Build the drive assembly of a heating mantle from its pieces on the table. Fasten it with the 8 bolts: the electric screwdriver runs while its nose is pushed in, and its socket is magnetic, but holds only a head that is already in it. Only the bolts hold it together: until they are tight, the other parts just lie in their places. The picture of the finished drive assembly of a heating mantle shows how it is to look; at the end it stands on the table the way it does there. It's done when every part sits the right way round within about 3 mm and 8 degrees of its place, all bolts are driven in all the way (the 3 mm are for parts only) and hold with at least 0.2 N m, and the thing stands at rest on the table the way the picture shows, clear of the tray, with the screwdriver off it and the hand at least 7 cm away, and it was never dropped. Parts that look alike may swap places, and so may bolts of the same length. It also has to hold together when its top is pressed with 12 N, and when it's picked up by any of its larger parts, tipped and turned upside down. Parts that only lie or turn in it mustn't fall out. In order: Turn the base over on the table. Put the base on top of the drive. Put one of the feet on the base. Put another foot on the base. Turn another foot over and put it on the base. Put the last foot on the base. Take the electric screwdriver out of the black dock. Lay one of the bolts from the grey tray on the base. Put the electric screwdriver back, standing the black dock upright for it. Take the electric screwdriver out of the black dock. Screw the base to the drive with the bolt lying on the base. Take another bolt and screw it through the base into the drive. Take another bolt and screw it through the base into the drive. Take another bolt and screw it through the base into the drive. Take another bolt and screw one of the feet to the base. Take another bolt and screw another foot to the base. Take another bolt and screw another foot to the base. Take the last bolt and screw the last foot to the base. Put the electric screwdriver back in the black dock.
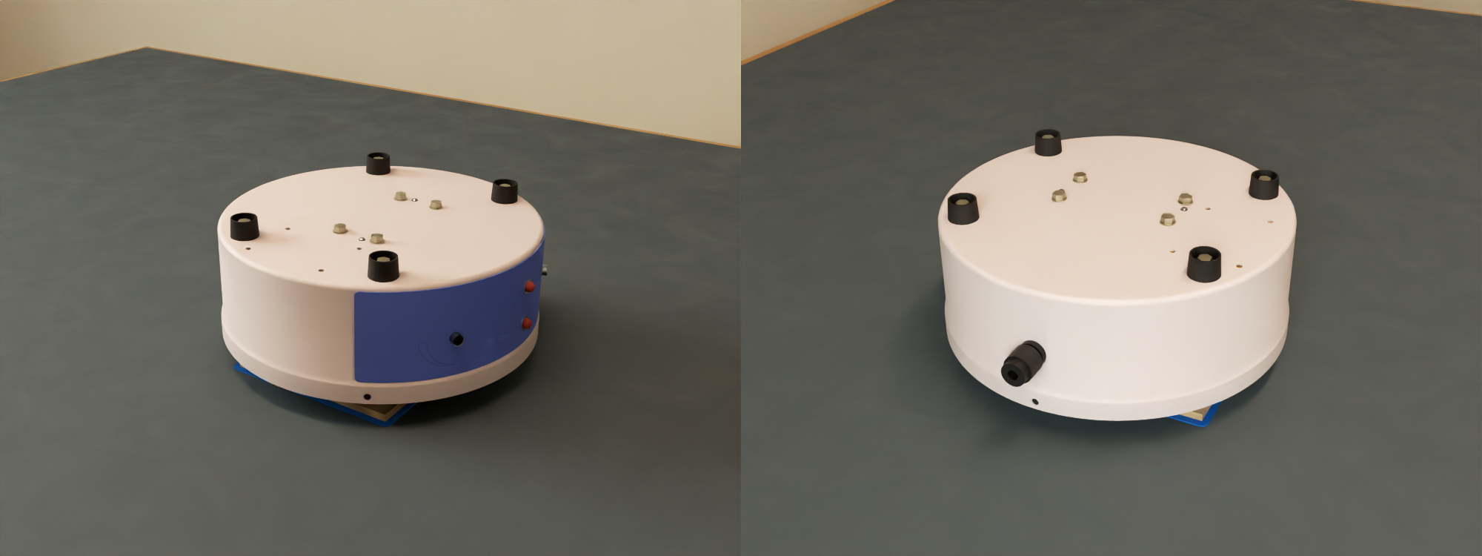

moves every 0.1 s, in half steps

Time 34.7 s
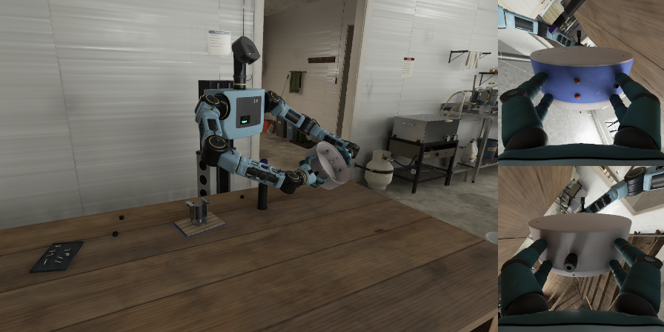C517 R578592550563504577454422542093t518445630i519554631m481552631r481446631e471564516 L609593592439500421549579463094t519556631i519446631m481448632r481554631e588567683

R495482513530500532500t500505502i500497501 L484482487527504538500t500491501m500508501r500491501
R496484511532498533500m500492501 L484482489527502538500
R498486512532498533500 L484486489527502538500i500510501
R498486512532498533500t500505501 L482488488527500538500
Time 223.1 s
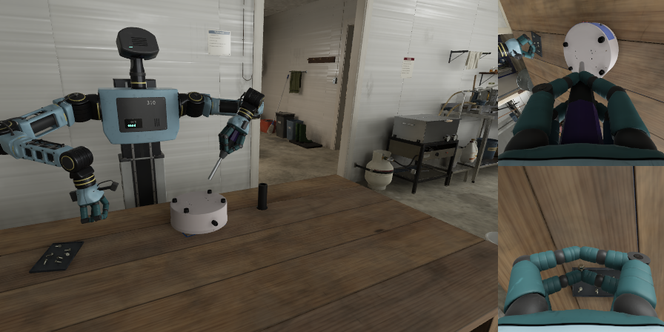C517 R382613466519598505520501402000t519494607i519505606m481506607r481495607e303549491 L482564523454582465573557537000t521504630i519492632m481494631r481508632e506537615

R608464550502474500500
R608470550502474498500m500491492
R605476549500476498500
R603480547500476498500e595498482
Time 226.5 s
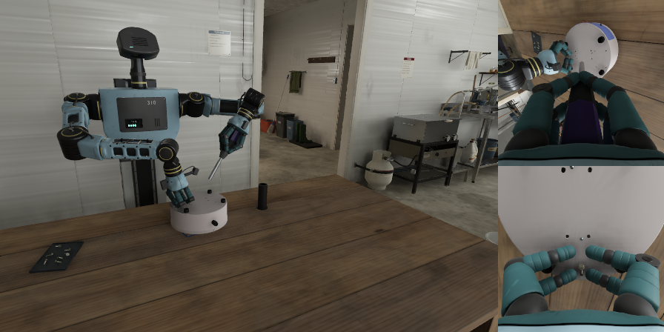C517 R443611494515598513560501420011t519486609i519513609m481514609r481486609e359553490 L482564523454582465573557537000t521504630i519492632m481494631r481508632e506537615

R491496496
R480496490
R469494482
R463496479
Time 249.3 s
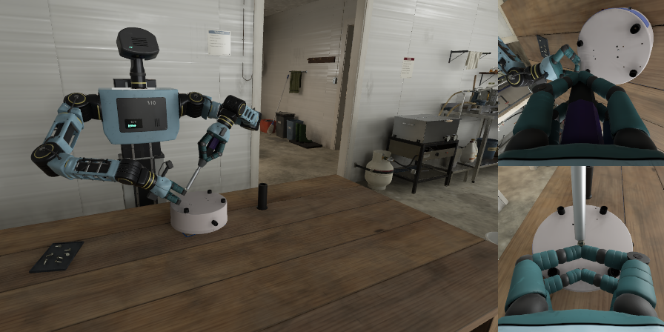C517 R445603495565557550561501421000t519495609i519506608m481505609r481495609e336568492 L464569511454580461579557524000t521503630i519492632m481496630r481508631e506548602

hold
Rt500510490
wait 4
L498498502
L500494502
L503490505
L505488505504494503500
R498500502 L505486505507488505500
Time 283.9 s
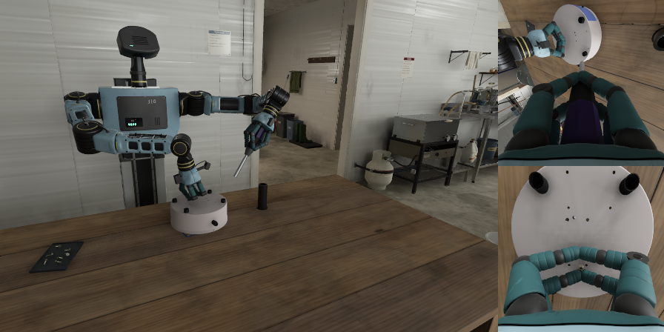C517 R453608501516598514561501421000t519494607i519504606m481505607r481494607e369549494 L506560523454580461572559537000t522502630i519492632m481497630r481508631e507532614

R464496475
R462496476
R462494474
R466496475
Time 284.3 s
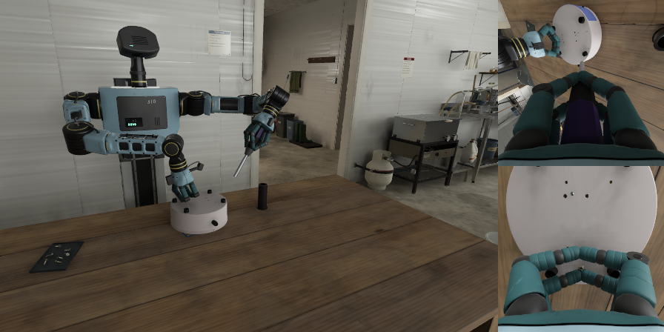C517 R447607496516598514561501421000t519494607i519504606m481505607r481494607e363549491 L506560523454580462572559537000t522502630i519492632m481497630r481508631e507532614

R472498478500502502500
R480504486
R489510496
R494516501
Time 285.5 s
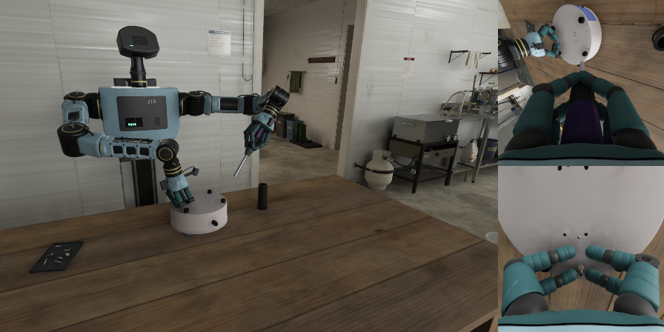C517 R443611493515598513560502420011t519486609i519514609m481514609r481486609e360550490 L506560523454580462572559537000t522502630i519492632m481497630r481508631e507532614

R496498501
R490496498
R482494490
R471494482
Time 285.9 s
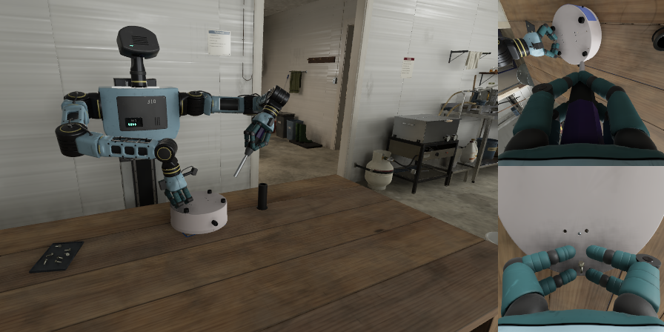C517 R442611492515598513560502420012t519486609i519514609m481514609r481486609e359550489 L506560523454580461572559537000t522502630i519492632m481497630r481508631e507532614

R462498474
R464502475
R471508480
R482508488
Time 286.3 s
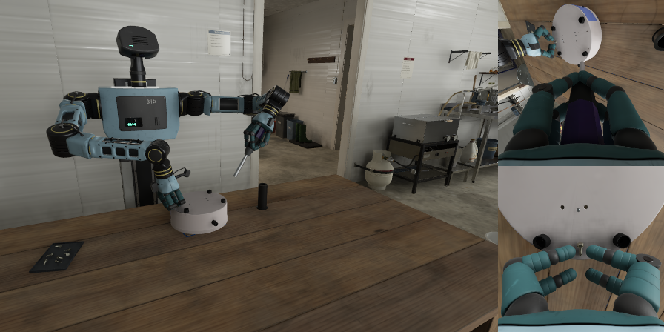C517 R436611488515598514560502420012t519486609i519514609m481514609r481486609e353550487 L506560523454580462572559537000t522502630i519492632m481497630r481508631e507532614

hold
hold
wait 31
Rm500499499r500501499
R495502503t500501500i500499500m500499500r500501500
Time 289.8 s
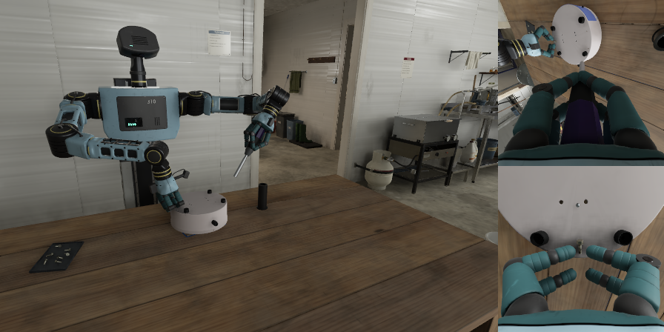C517 R436612488515598513560502420012t519486609i519514609m481514609r481486609e353550487 L506560523454580462572559537000t522502630i519492632m481497630r481508631e507532614

R495506503498500498500
R495508503
R498508502
hold
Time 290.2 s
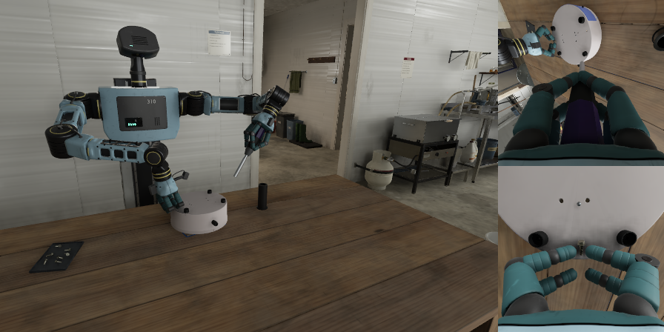C517 R436613488516598513560501420010t519487609i519513609m481513609r481487609e352551487 L506560523454580462572559537000t522502630i519492632m481497630r481508631e507532614

R498502502
Rt500500501 Lt497484490r500469478
Rt500504501i500496501m500495500r500505500
R498500502
Rt500504501i500495501m500495500r500505500
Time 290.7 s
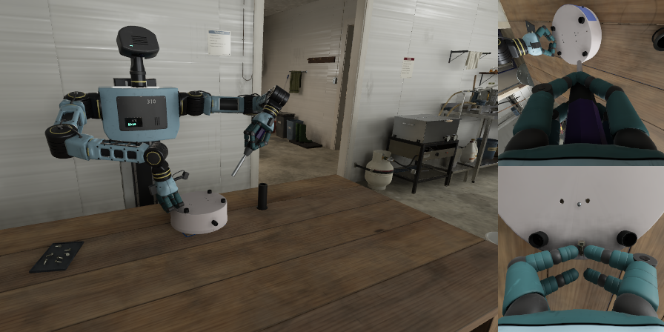C517 R436613488516598513560501420004t519490609i519510609m481510609r481490609e352551487 L506560523454580461572559537000t521499628i519492632m481497630r481505631e507532614

Rt500505500i500495500m500495500r500505500
Rt500505500i500495500m500495500r500505500
Rt500501499i500498498m500497498r500503498
R496500501t500501498i500497497m500496496r500504496
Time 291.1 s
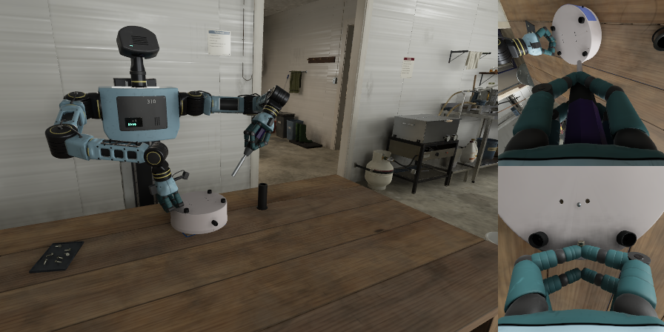C517 R436613488516598513560501420000t519494609i519507609m481506610r481493610e352551487 L506560523454580462572559537000t521499628i519492632m481497630r481505631e507532614

hold
Rt500503499i500496499m500495497r500505497
R498498502t500502500
hold
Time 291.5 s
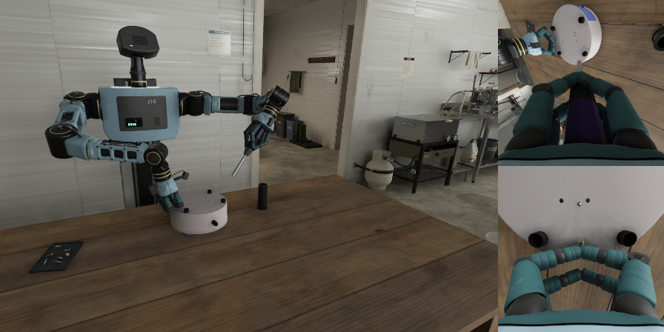C517 R436613488516598513560501420000t519495608i519506608m481506609r481494609e352551487 L506560523454580462572559537000t521499628i519492632m481497630r481505631e507532614

Rt500503499i500496498m500495497r500505497
Rt500503498i500495497m500494496r500506496
Ri500495496m500493495
Rt500504497i500494496r500507495
Ri500493495m500492494r500508494
Rt500505497
Rt500505496i500492494m500491493r500509493
hold
Ri500491493m500490492r500510492
Rt500506496
Rt500506495i500490492m500489491r500511491
Rt500507495
Rt500507494i500489491m500488490r500512490
L501488504
Rt500508494i500488490m500487489 L509476508
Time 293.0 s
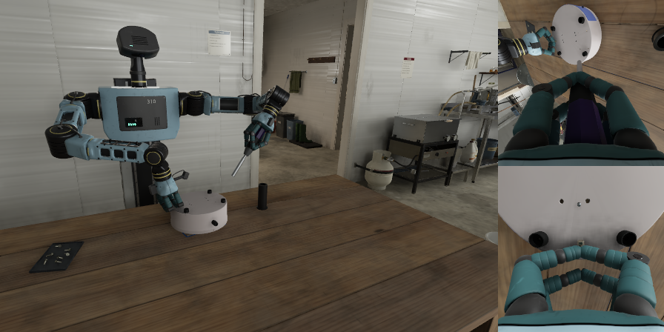C517 R436613488516598513560501420000t519495608i519505608m481505609r481495609e352551487 L506560523454580462572559537000t521499628i519492632m481497630r481505631e507532614

Rr500513489 L512466502503500494500
L507464485511500486500
L499468465521500476500
L492476449527498468500
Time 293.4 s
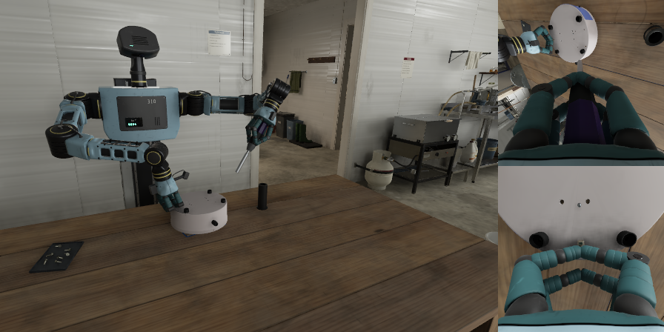C517 R436613488516598513560501420000t519495608i519505608m481505609r481495609e352551487 L508555521460585466576552540000t521499628i519492632m481497630r481505631e507532607

L487482442529498465500
L484488438527496465500
L479496439527496465500
L477502440528496463500
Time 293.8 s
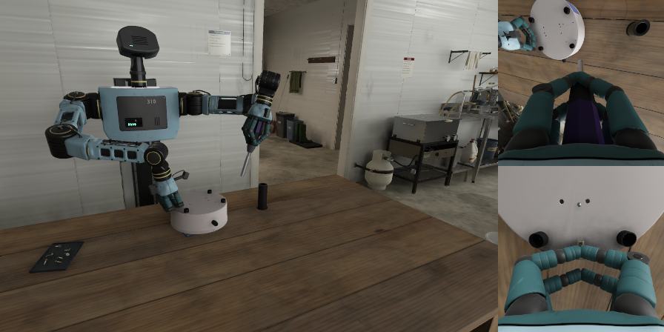C517 R436613488516598513560501420000t519495608i519505608m481505609r481495609e352551487 L507554511479596482583528548000t521499628i519492632m481497630r481505631e507530590

L476510446527498465500
L477520451525498468500e475476422
Re504496501 L483536462517498477500
L494556478509500485500e490502476
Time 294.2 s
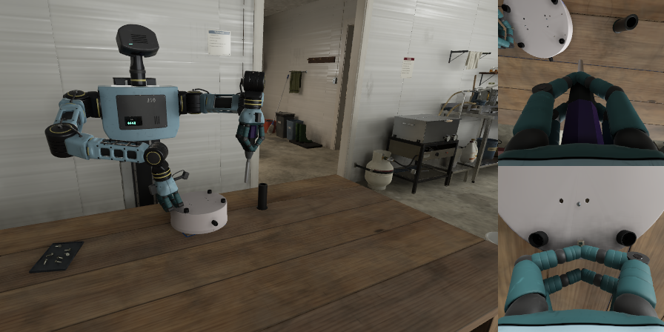C517 R436613488516598513560501420000t519495608i519505608m481505609r481495609e352550487 L504557502497600497586504552000t521499628i519492632m481497630r481505631e503527576

Re502506498 L499572494
Ri500490492m500489491r500511491 L500574500m500524481r500467477e504520509
L497576504
Ri500489491m500488490 L500572502t492482488i500534475m500520484r500463477
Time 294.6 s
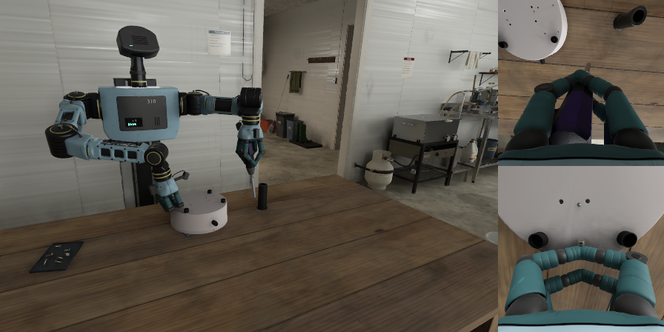C517 R436613488516598513560501420000t519496607i519503607m481504608r481497608e352550487 L505571501500600499586500551000t523498628i519494632m481504627r481509631e503531576

Rt500507495r500511491 L500572500
L502572500
L500572500
L500572502
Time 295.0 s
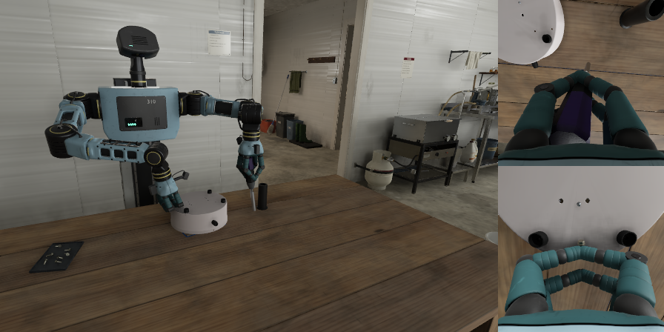C517 R436613488516598513560501420000t519496607i519503607m481504608r481497608e352550487 L505585501500600499586501551000t523498628i519494632m481503627r481508632e503535577

L498562502
L496544501
L496524501
hold
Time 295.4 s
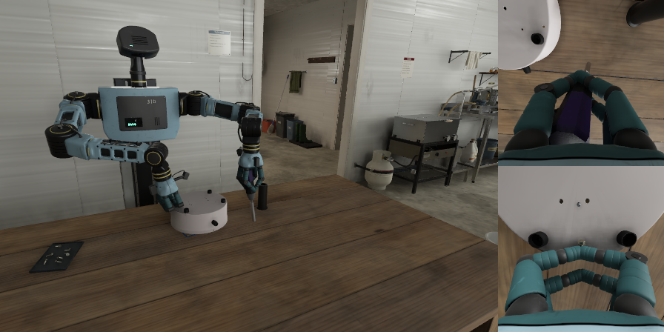C517 R436613488516598513560501420000t519496607i519503607m481504608r481497608e352550487 L505594501500600499586501551000t523498628i519494632m481503627r481508632e503539577

L498500502
hold
hold
hold
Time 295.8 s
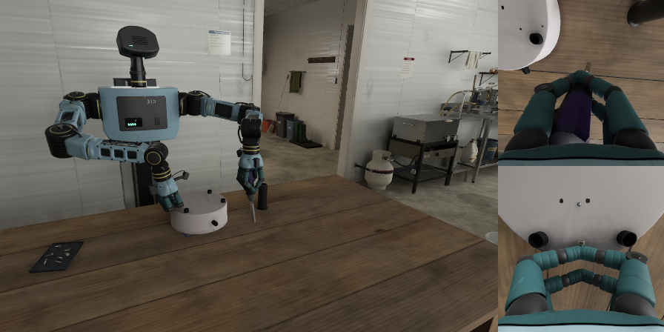C517 R436613488516598513560501420000t519496607i519503607m481504608r481497608e352550487 L505595501500600498586501551000t523498628i519494632m481503627r481508632e503539577

hold
hold
hold
hold
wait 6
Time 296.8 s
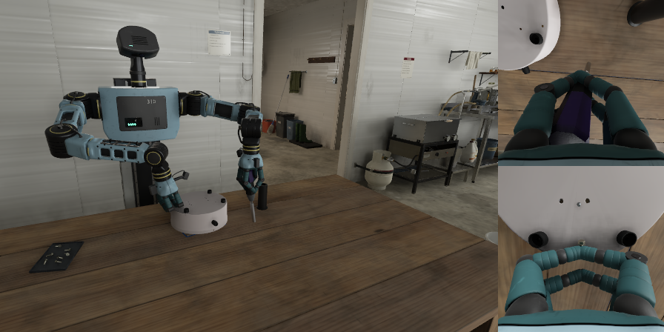C517 R436613488516598513560501420000t519496607i519503607m481504608r481497608e352550487 L505595501500600498586501551000t523498628i519494632m481503627r481508632e503539577

hold
L496504501
L496514501
L496522501
L498524502
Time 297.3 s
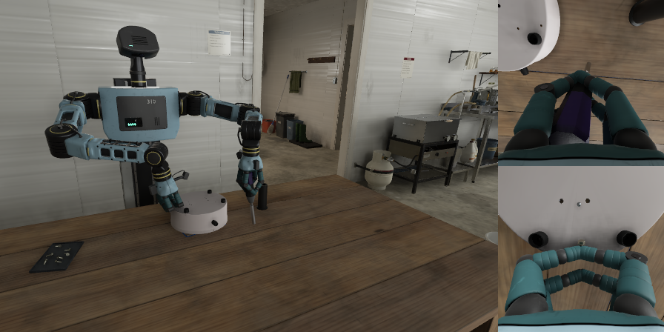C517 R436613488516598513560501420000t519496607i519503607m481504608r481497608e352550487 L505597501500600498586501551000t523498628i519494632m481503627r481508632e502540577

L498518502
L498510502
hold
L500502502
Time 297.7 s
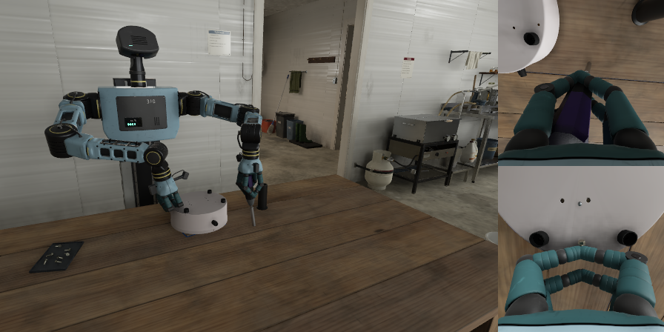C517 R435613488516598513560501420000t519496607i519503607m481504608r481497608e352550487 L505599501500600498586501551000t523498628i519494632m481503627r481508632e502541577

L500500502
hold
L497500504
L497498504
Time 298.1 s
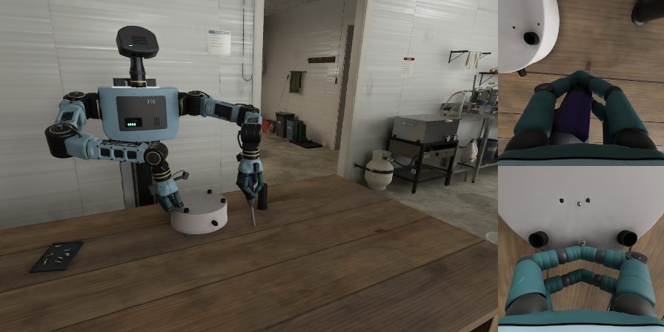C517 R436613488516598513560501420000t519496607i519503607m481504608r481497608e352550487 L505599501500600498586501551000t523498628i519494632m481503627r481508632e502541577

hold
hold
hold
hold
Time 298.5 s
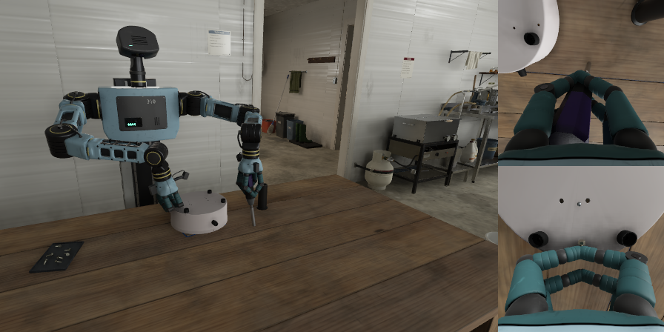C517 R436613488516598513560501420000t519496607i519503607m481504608r481497608e352550487 L505599501500600498586501551000t523498628i519494632m481503627r481508632e502541577

hold
hold
hold
hold
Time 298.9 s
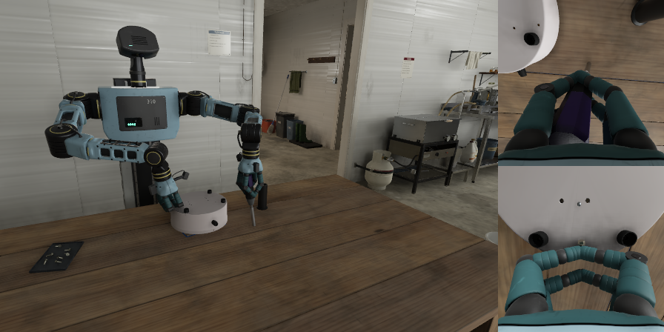C517 R436613488516598513560501420000t519496607i519503607m481504608r481497608e352550487 L505599501500600498586501551000t523498628i519494632m481503627r481508632e502541577

L498502502t496484490i500533476e494518497
Lt496491494i500524484m500513491r500475484
Lt497506500i500505495m500495500r500494495
Lt497516503i500490499m500481504r500508499
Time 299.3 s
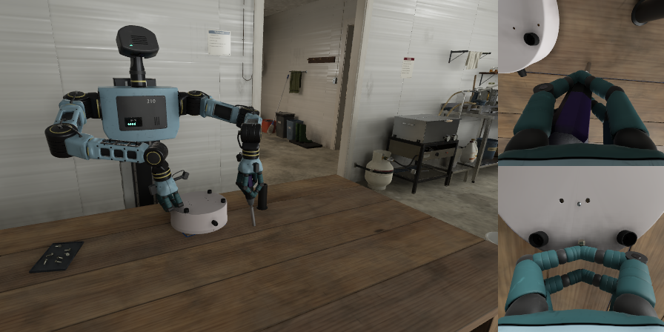C517 R436613488516598513560501420000t519496607i519503607m481504608r481497608e352550487 L505599501500600498586501551000t522500627i519494631m481502626r481508631e502543577

Lt497517504i500488500m500479505r500510500
Lt497518504i500487501m500476506
Lt497519505i500486502m500473507r500511502
Lt496515502i500494500m500484503r500508500
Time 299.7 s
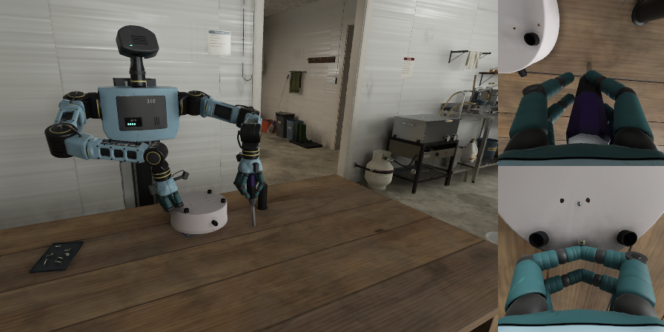C517 R435613488516598513560501420000t519496607i519503607m481504608r481497608e352550487 L505599501500600498586501551018t522516630i519481631m481479631r481517631e502543577

L500500502t496511502i500499500m500498500r500505500
Lt495509502i500502500m500504500
Lt496499500i500506498m500507498r500493498
L503500507t497490497i500515494m500516494r500482494
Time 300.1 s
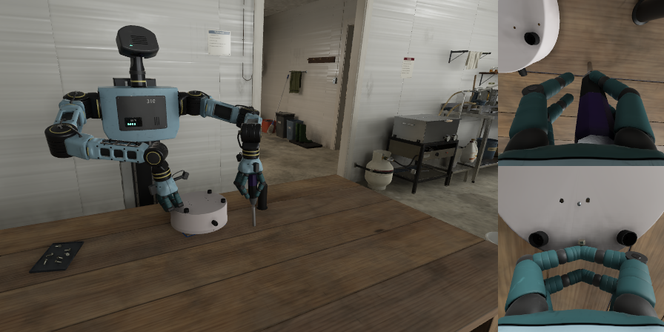C517 R436613488516598513560501420000t519496607i519503607m481504608r481497608e352550487 L505599501500600498586501551017t522517630i519484630m481482631r481518631e502543577

L508502510t497484494i500523489m500523489r500473488
L512502512i500519491m500519491r500477489
Rt500505496i500492494m500491492r500509493 L512502512t497496500i500508498m500507498r500486494
L510504512t497500502i500503500m500499502r500491497
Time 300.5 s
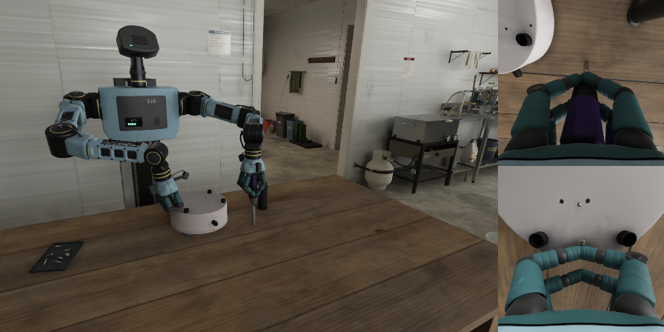C517 R436613488516598513560501420000t519496607i519503607m481504608r481497608e352550487 L507600502500600498586501551000t521508627i519493627m481495626r481510629e502543579

Rt500506496i500491494m500490492 L510504512t497502502i500500501m500496503r500495498
Rt500506495i500490493m500489491r500510492 L512506512t497503502i500498501m500494503r500497499
Ri500490492 L512506512t497504502i500497502m500493503r500499500
Rt500507495 Lt497505502i500496502m500494502r500501500
